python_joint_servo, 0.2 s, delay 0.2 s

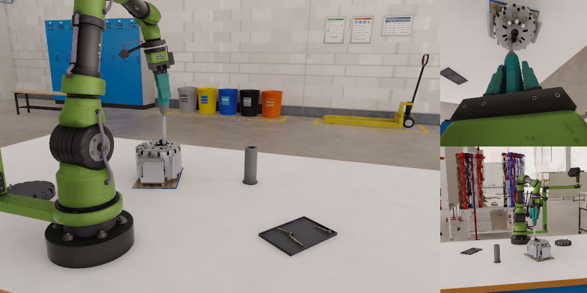R joints 6 8 18 94 -37 87 40, 401 37 271, 14 -13 -98, 77 63 2, 36. Camera -504 -452 383, 91 31 -26, 33 -94 1
arm.servo_j([0.104, 0.138, 0.309, 1.638, -0.642, 1.511, 0.701])
arm.gripper.move(0.036)

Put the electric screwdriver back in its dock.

arm.servo_j([0.113, 0.127, 0.306, 1.659, -0.618, 1.492, 0.693])
arm.gripper.move(0.026)
